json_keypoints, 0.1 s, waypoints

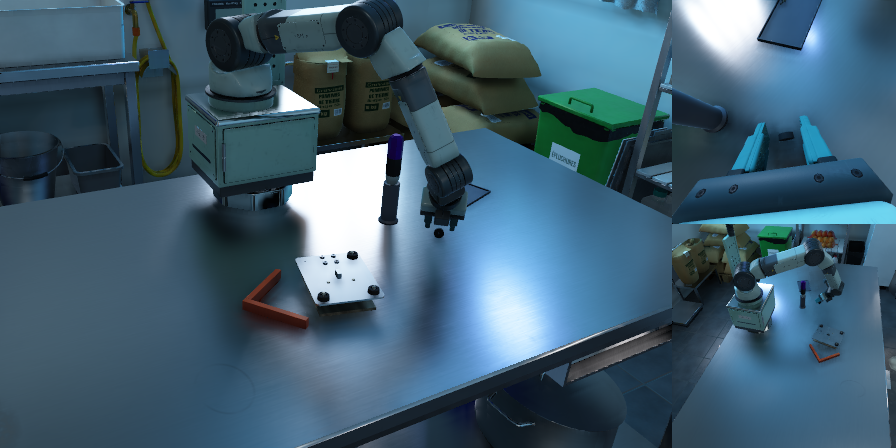R 378 296 38, -47 40 -79, 64 77 0, 44. Camera 1450 -645 749, -75 47 -46, 50 86 6
{"arm": {"points": [434.5, 247.8, 131.9, 357.1, 271.0, 37.6, 398.1, 320.1, 37.7]}}

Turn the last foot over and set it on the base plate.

{"arm": {"points": [413.6, 266.4, 146.6, 354.7, 274.0, 37.5, 395.6, 323.1, 37.6]}}
